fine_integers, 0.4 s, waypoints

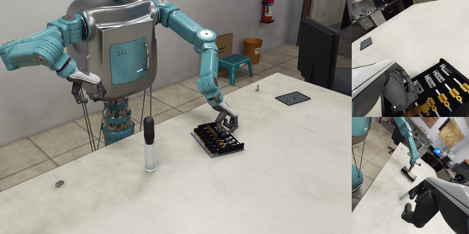R 499 -406 268, 0 0 -100, 35 94 0, 6, tips 18 32 106, 18 63 108, 6 43 74. L 651 102 17, 19 -32 -93, -32 -91 25, 0, tips 18 -36 106, 19 -57 108, 7 -45 63. Base. Camera 1504 -938 823, -65 59 -48, 67 74 0
49868,-40612,26824,-5589,-30906,-29,623,1812,3175,10618,1774,6255,10797,635,4342,7402,65130,10154,1677,27913,-4285,3510,0,1827,-3620,10564,1859,-5651,10774,655,-4498,6264,0,0,0

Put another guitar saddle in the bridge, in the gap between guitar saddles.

49880,-40609,26830,-5588,-30905,-33,626,1808,3109,10613,1756,6242,10794,631,4355,7427,65128,10143,1511,27803,-4251,3542,575,1817,-3048,10655,1756,-6168,10797,657,-4502,6257,-1,0,0
